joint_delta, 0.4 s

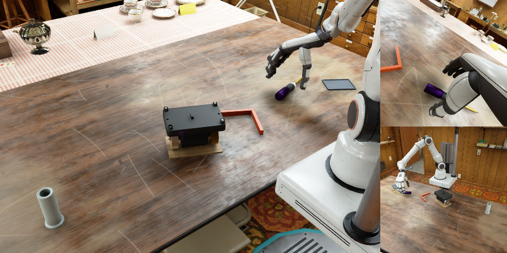R joints 43 20 113 37 58 -107, 522 -217 76, -6 22 -97, 96 28 0, 118, tips 22 -1 177, 29 136 179, 6 140 178, -17 140 172, -40 141 149. Torso joints 428. Camera -271 785 766, 66 -46 -60, -58 -82 0

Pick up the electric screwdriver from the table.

R499523502517482479468t500517500i501486499m500480500r500478500l500488505
